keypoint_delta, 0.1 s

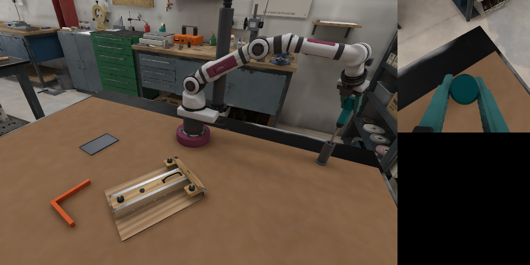R 589 322 697, 48 83 28, 50 0 -87, 35. Camera 599, 2 55 83, 100 -4 0

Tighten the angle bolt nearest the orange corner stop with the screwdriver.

R484462492503501493496500511
